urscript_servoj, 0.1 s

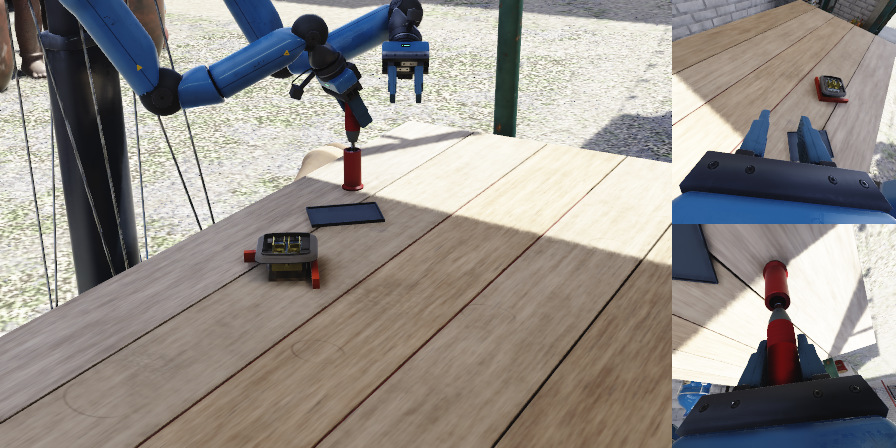R joints -40 23 93 10 -87 -18, 505 188 157, 26 42 -87, -86 50 -1, 38. L joints 9 25 93 51 -90 124, 648 130 240, 40 -72 -56, -87 -49 1, 40. Torso joints 660. Base. Camera 1514 -1475 740, -50 77 -39, 84 54 -2
servoj([-0.6963, 0.4074, 1.6149, 0.1682, -1.5260, -0.3184]) # right
rq_move(153) # right
servoj([0.1579, 0.4296, 1.6272, 0.8926, -1.5753, 2.1659]) # left
rq_move(146) # left
set_torso([0.660])
set_base([0.000, 0.000, 0.0000])

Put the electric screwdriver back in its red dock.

servoj([-0.6976, 0.3933, 1.5912, 0.1672, -1.4890, -0.3216]) # right
rq_move(179) # right
servoj([0.1573, 0.4288, 1.6294, 0.8907, -1.5754, 2.1659]) # left
set_base([0.000, 0.000, -0.0003])
